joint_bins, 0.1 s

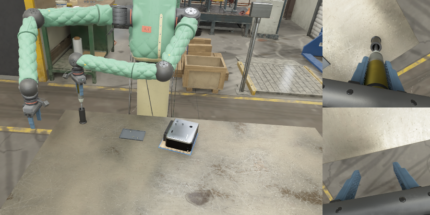R joints 99 58 -125 82 -82 63 -69, 824 -574 174, 0 0 -100, 100 0 0, 70. L joints 70 -12 -89 86 69 -94 47, 541 -418 219, 0 0 -100, -77 -64 0, 34. Torso joints 799. Base. Camera 2036 102 1041, -86 -1 -51, -4 100 5

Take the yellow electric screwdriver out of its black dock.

127 129 131 132 125 130 128 131 131 130 132 132 131 124 131 0 125 128 128 128
